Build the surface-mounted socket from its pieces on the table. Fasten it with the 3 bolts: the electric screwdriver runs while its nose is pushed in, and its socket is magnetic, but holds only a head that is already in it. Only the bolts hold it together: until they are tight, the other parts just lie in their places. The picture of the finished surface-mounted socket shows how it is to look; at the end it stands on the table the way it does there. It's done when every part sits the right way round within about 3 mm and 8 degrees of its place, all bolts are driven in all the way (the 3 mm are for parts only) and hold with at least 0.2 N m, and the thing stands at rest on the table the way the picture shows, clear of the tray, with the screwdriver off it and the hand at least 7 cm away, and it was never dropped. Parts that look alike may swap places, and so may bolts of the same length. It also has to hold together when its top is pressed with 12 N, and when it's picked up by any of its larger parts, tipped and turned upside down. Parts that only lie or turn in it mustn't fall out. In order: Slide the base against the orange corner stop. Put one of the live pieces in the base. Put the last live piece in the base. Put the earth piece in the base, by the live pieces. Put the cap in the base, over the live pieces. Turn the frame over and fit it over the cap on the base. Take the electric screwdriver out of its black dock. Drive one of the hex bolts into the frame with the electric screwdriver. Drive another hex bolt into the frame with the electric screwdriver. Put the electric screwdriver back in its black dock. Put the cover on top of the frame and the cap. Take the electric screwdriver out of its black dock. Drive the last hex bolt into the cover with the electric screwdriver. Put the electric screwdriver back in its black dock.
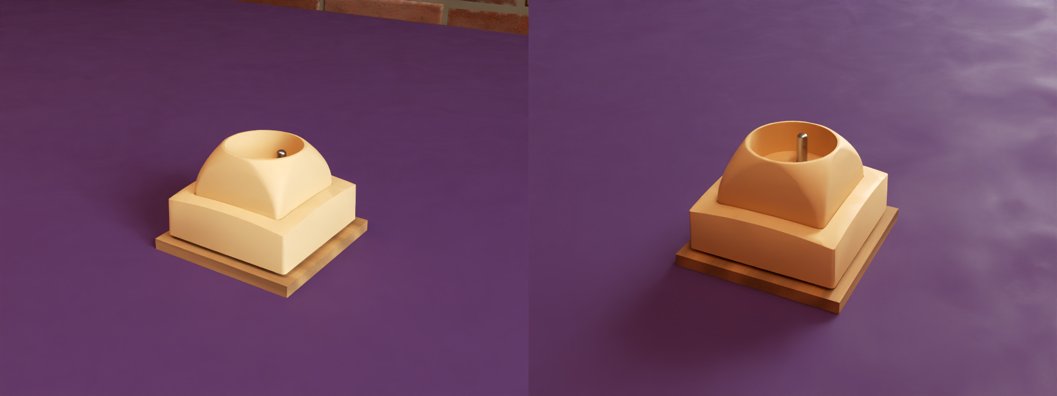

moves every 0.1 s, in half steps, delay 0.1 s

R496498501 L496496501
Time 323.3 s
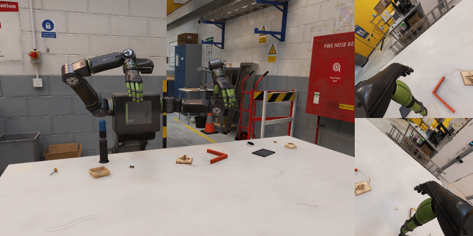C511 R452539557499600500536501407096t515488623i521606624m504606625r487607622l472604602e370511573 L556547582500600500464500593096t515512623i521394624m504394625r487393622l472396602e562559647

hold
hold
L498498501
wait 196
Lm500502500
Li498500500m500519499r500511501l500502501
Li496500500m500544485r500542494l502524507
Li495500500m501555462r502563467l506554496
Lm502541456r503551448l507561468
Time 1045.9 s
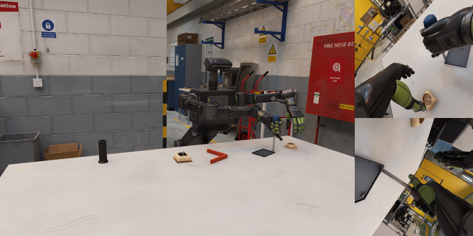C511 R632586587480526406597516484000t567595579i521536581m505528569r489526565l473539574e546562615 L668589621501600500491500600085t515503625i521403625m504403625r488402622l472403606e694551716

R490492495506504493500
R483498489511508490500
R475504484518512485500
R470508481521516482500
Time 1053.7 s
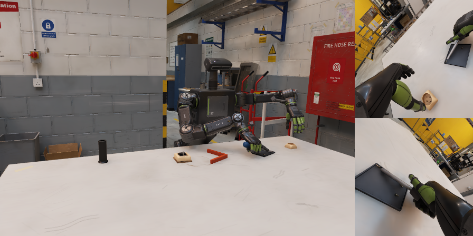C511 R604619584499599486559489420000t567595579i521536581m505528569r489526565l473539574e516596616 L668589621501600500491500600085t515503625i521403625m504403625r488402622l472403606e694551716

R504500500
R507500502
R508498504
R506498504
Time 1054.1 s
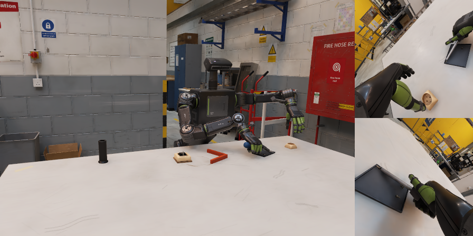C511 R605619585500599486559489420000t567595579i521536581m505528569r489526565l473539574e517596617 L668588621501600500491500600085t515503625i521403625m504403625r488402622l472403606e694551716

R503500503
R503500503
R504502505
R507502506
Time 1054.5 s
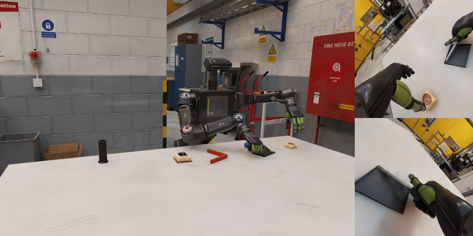C511 R606620585500599486559489420000t567595579i521536581m505528569r489526565l473539574e517596617 L668588621501600500491500600085t515503625i521403625m504403625r488402622l472403606e694551716

R507502506
R507502506
R507502506
R507504506
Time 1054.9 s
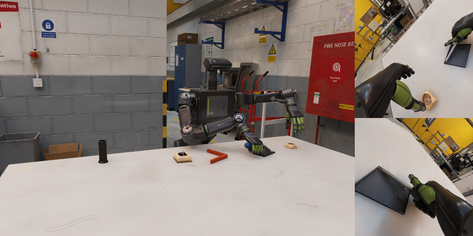C511 R606620585501599486559488420000t567595579i521536581m505528569r489526565l473539574e518596617 L668588621501600500491500600085t515503625i521403625m504403625r488402622l472403606e694551716

hold
Rm500501494
R504502505
R501498504
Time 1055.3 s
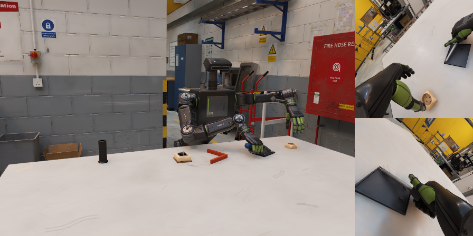C511 R607620585501599486559488420000t567595579i521536581m505528569r489526565l473540574e518597617 L668588621501600500491500600085t515503625i521403625m504403625r488402622l472403606e694551716

R499492503
R492486501
R487482500
R482478498
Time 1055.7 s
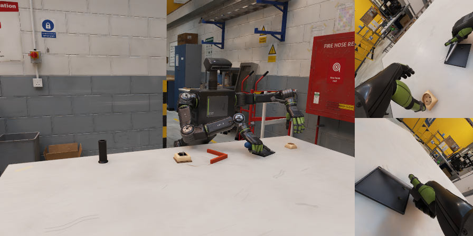C511 R606619585500599486559489420000t567595579i521536581m505528569r489526565l473540574e517596617 L668589621501600500491500600085t515503625i521403625m504403625r488402622l472403606e694551716

R480472497
R478468493
R478464487501500502500
R482468487
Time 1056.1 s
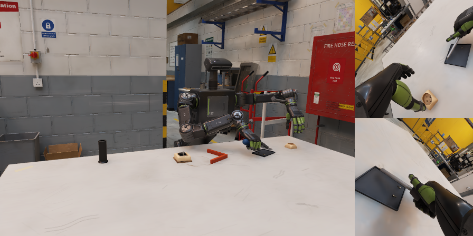C511 R602614584499599486559489420000t567595579i521536581m505528569r489526565l473540574e515593615 L668588621501600500491500600085t515503625i521403625m504403625r488402622l472403606e694551716

hold
R496494501
hold
hold
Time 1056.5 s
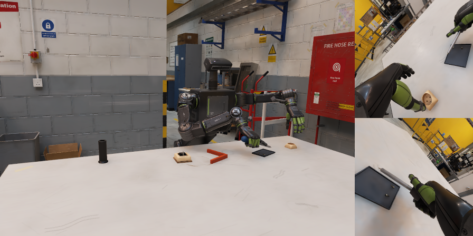C511 R600611583498599486559490420000t567595579i521536581m505528569r489526565l473540574e514592615 L668589621501600500491500600085t515503625i521403625m504403625r488402622l472403606e694551716

hold
hold
hold
hold
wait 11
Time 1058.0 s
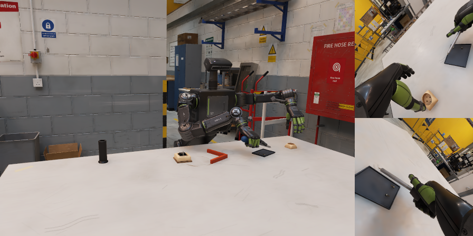C511 R600611583498599486559490420000t567595579i521536581m505528569r489526565l473540574e514592615 L668589621501600500491500600085t515503625i521403625m504403625r488402622l472403606e694551716

hold
hold
hold
hold
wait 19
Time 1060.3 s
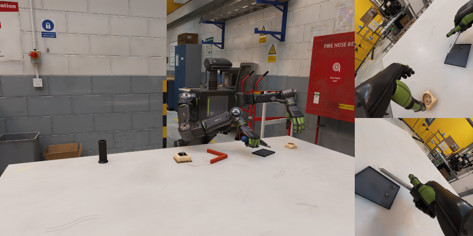C511 R600611583498599486559490420000t567595579i521536581m505528569r489526565l473540574e514592615 L668589621501600500491500600085t515503625i521403625m504403625r488402622l472403606e694551716

hold
hold
hold
hold
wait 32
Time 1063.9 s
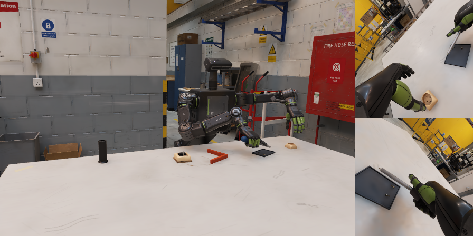C511 R600611583498599486559490420000t567595579i521536581m505528569r489526565l473540574e514592615 L668589621501600500491500600085t515503625i521403625m504403625r488402622l472403606e694551716

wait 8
R498494501
R499484503497498499500 L492500495496502501500
R501468504494494500500 L482506485493504503500
R504444505490488502500e501468487 L468512471487508505500
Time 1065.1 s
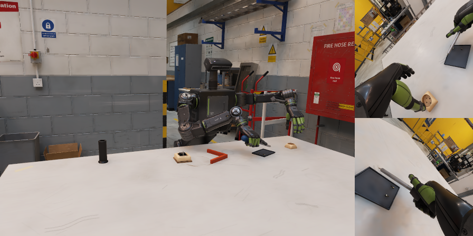C511 R600608583499599484560488421000t567595579i521536581m505528569r489526565l473540574e514591614 L667589619500600497492503600085t515503625i521403625m504403625r488402622l472403606e694552715

R507422506485482501500 L455518459482510509500
R507406508482480503500 L447522449476512511500
R510398509482478503500 L441524445473514512500
R512396510482476504500 L440524441471516513500
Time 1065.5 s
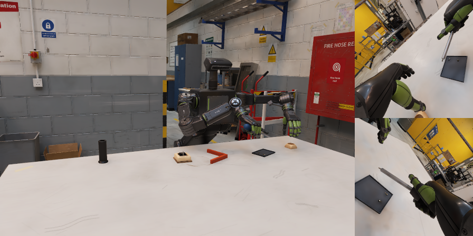C511 R603590584500596472571480433000t567595579i521536581m505528569r489526565l473540574e516581610 L656594608491598482501519598085t515503625i521403625m504403625r488402622l472403606e693556710

R512398510481476505500 L439526439471516513500e492526462
R511412513480478503500 L443524444473514512500
R510432515479476501500 L446522452476514511500
R512458515477474502500e492478496 L458516462482510509500
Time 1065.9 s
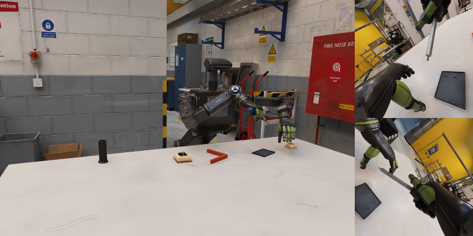C511 R606571586504591458583473450000t567595579i521536581m505528569r489526565l473540574e518572608 L643600595479591465509537592085t515503625i521403625m504403625r488402622l472403606e691562702

R510480511478474504500 L471510474487506505500
R510492511478472504500 L485502488491504503500
R511498513478472504500 L495500498
R511498513475472503500
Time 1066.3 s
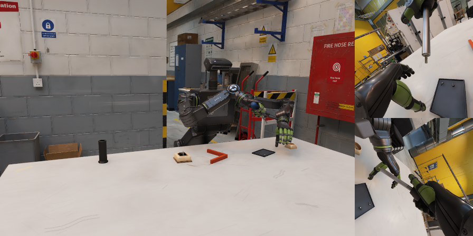C511 R609569587511582444592470473000t567595579i521536581m505528569r489526565l473540574e515571608 L639601591475588460511544589085t515503625i521403625m504403625r488402622l472403606e690565699

R511498513477472502500
R511500513478472504500
R510500511478472504500
R510500511478472504500
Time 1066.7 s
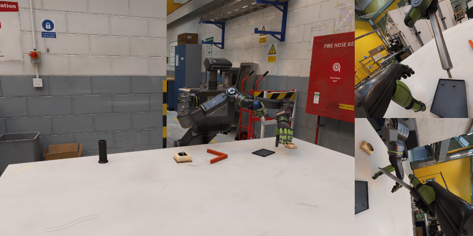C511 R613569589522572434595470499000t567595579i521536581m505528569r489526565l473540574e512572608 L639601591475588460511544589085t515503625i521403625m504403625r488402622l472403606e690565699

R510500511478472504500
R510498511477472502500
R509498512477472502500
R510498511478472504500
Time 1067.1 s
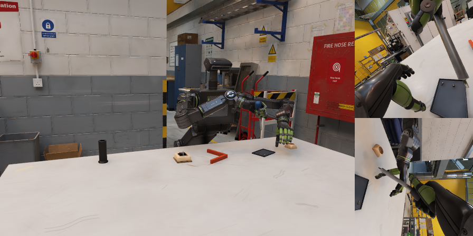C511 R616569591535560428594475524000t567595579i521536581m505528569r489526565l473540574e508573608 L639601591475588460511544589085t515503625i521403625m504403625r488402622l472403606e690565699

R510498509476472505500
R510498509476472505500
R510498509478472504500
R509498507478474504500
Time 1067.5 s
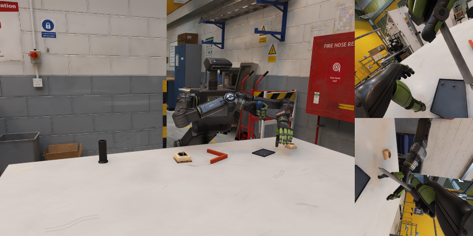C511 R619569593548548427587484547000t567595579i521536581m505528569r489526565l473540574e505571608 L639601591475588460511544589085t515503625i521403625m504403625r488402622l472403606e690565699

R510500509478472504500
R510500511478472504500
R512500508478472504500
R511500507478472504500e492464496
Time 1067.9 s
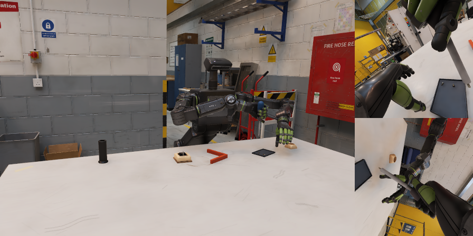C511 R623569595561538431576496565000t567595579i521536581m505528569r489526565l473540574e503567608 L639601591475588460511544589085t515503625i521403625m504403625r488402622l472403606e690565699

R510498509478472504500
R509498507479474506500
R511498507479474506500
R508498505484480504500
